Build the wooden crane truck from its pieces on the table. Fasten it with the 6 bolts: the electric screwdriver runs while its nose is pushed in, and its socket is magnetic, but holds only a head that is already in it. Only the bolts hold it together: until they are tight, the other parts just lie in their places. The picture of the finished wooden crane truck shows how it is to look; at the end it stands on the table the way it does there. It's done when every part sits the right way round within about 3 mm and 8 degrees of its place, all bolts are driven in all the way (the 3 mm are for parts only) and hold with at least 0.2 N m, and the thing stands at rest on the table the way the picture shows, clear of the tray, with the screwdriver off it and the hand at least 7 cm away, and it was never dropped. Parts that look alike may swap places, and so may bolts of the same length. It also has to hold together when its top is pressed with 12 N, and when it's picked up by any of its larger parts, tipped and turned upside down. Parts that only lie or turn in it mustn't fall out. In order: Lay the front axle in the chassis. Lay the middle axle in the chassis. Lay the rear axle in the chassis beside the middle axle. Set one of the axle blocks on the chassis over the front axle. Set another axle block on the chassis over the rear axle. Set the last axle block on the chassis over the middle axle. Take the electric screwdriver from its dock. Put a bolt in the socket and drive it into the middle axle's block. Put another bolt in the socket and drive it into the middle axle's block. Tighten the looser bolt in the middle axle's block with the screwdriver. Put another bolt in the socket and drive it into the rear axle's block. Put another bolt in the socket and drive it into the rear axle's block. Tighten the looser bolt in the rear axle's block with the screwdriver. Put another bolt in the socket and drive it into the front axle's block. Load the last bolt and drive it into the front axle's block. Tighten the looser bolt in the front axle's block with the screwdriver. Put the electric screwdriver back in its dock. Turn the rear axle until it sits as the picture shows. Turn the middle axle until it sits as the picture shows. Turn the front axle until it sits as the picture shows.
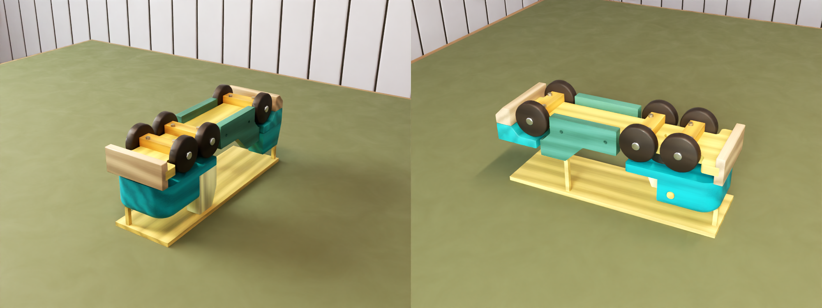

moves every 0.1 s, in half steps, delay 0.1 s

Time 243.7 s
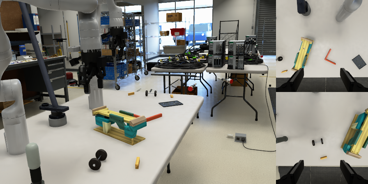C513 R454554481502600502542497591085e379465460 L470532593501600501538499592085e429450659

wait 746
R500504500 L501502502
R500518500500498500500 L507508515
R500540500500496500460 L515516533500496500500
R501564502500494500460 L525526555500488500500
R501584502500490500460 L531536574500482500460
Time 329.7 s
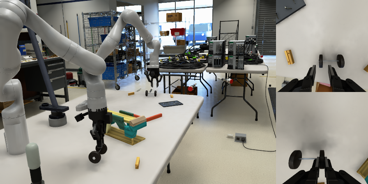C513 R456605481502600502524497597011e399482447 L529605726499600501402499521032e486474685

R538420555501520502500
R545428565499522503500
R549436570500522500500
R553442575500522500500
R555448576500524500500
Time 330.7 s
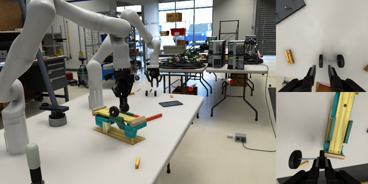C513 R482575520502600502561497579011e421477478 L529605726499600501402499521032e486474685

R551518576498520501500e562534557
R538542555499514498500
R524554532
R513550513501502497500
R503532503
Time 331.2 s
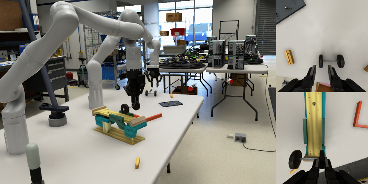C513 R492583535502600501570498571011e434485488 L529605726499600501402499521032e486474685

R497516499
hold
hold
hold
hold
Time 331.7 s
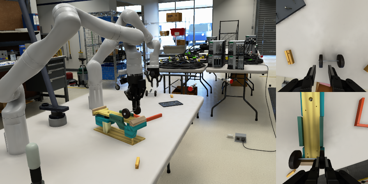C513 R492586535503600501571497571011e434486487 L529605726499600501402499521032e486474685

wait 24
R501512502
R501524502
R501534502
R502528499
R500526500
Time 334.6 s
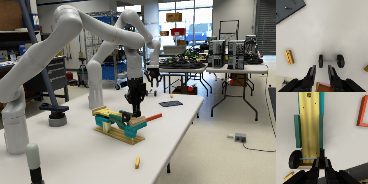C513 R492592535502600501571498571011e436488487 L529605726499600501402499521032e486474685

R500526500
R500518500
R500506500
hold
hold
hold
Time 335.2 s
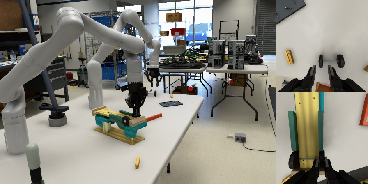C513 R492596535503600501571497571011e437489487 L529605726499600501402499521032e486474685

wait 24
R500500500500500500515
R500500500500500500513
hold
hold
hold
hold
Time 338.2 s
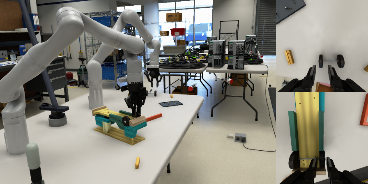C513 R492596535503600501571498571024e437489487 L529605726499600501402499521032e486474685

hold
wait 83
L501502502
L504514505
L507528508
L506538504
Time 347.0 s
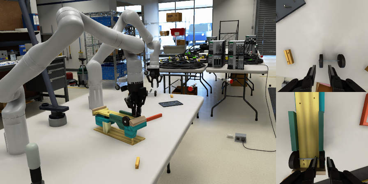C513 R492596535503600501571498571024e437489487 L529608727499600501402499521032e488476687

L505540503
L500538500
L499528503
L500514500
hold
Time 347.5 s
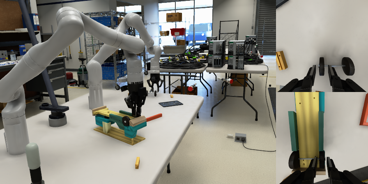C513 R492596535503600501571497571024e436489487 L530616727499600501402499521032e491479689

L500500500
L500500500500500500468
hold
hold
hold
hold
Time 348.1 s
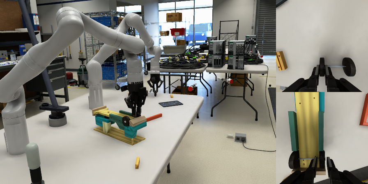C513 R492596535503600501571498571024e437489487 L530616727499600501402499521011e491479689

hold
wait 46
R500496500 L500496500
R500480500 L500480500
R499460498 L499460498
R490444491 L494442489
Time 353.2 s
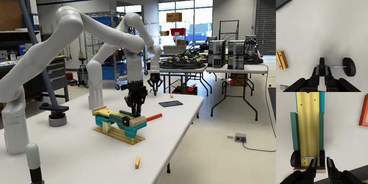C513 R492593535503600501571497571024e436489487 L530614727499600501402499521011e490479689

R477442476499502503500 L486436471500498500500e468462462
R457448455500506500500 L476436447500492500500
R436460437500512500508 L467444427501488502500
R426474426500516500500e419452447 L461454416501484502500
R420480426501516502500 L461460410499482503500
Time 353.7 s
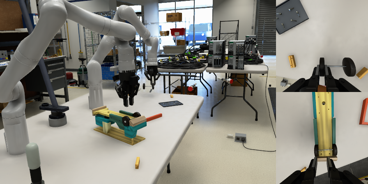C513 R480579523503600500576497565034e419475479 L523597712499600501401499512011e477465675

R421488421501518502500 L458466407498482501500
R421490421501518502500 L457468405500482500500
R419494422501518502500 L456468407501482502500
R419496422500518500500 L460470406501482502500
R424498424500518500500 L459474408500482500500
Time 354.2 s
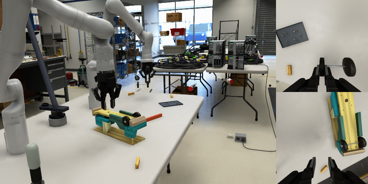C513 R458577502503600500586497552032e394464471 L512588688499600501400499495011e459456661

R427500428501516502500 L460478412498482501500
R431502433501514502500 L464480419498484501500e440484474
R435504438501514502500 L466480423501486502500
R437504439500514500500 L466482425501486502500
R439504438500514500500 L466484425498486501500
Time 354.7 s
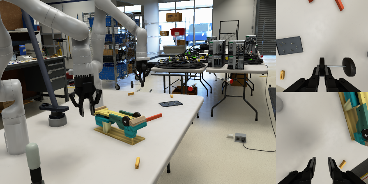C513 R440578484503600500592497539032e373458472 L502583666498600501402499480011e442452656

R440506440500514500500 L467484427498486501500
R440506442498514501500 L467484427500486500500
R440506442501514502500 L467486429500486500500
R441506444501514502500e456496507 L466488429500486500500
R440506442500514500500 L466488429498486501500
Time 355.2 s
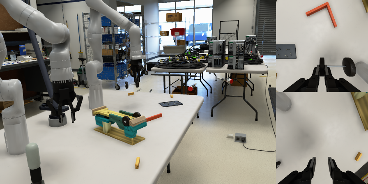C513 R424579469503600500596497527032e359456475 L493579647499600501406499467011e431450658

R441506444498512501500 L467490429498486501500
R440508442498512501500 L469490426500486500500
R438512441500514500500 L466490425500486500500
R437512439500516500500 L466490423498486501500
R437514437500516500500 L464492419498486501500
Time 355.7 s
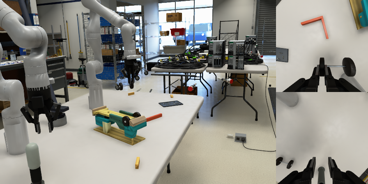C513 R408582453503600499599497514032e349455477 L484576627499600501411500455011e428450659

R433516434499514503500 L461492416500484500500e497500480
R430518431499516503500 L459492415501484502500
R430520431500516500500 L453492400498480501500
R425524428500518500500 L448492389500478500500
R424528426500518500500 L451496392500478500500
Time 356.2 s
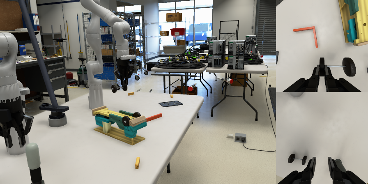C513 R390587435503600499600497500032e341458472 L474574604499600501419500442011e428450653

R424532426498516501500 L455500399498482501500e500506443
R426540430498516501500 L457504403498482501500
R435548440498512501500 L457510405498482501500
R451554449498508501500 L456516407500484500500
R472552467 L462526418500490500500
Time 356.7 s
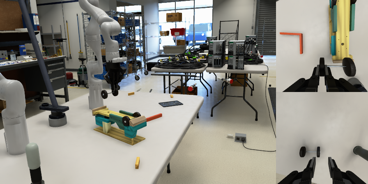C513 R372598418503600499599497487032e332466460 L462576578499600501430500429011e428453636

R489546487 L470538436498494501500
R499530498 L483544461
R503514501 L495540485
L502528499
L503512503
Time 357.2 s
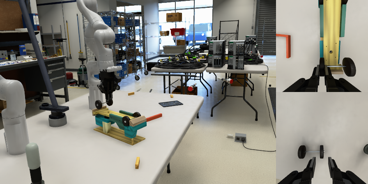C513 R370606416502600498599497487032e331469455 L458586569499600501432500427011e428457624

hold
hold
hold
L500500500
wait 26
L500502500
L500512500
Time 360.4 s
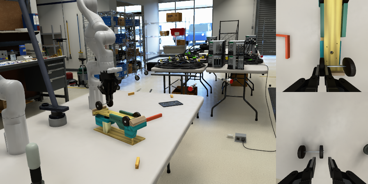C513 R371605416502600498599498487032e332469455 L458586569499600500432499427011e428457624

L501526502
L503532501
L500530500
L500528500
L501526502
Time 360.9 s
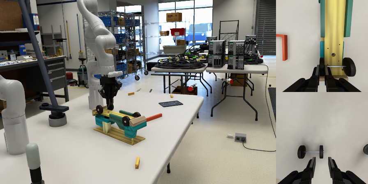C513 R371605416502600498599498487032e332469455 L458593569499600501432500427011e429459619

L502514499
hold
hold
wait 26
L500500500500498500514
L500500500500498500513
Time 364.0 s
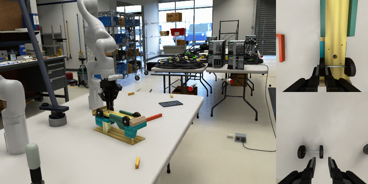C513 R371605416502600498599498487032e332469455 L458596569499600500432499427011e430459618

hold
hold
hold
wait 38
R500502500
R497512499
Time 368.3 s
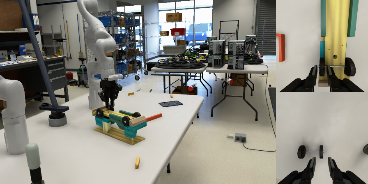C513 R371605416502600498599498487032e332469455 L458596569499600500432499426024e430459618

R497526499
R497536499
R500540500
R500536500
R501530502
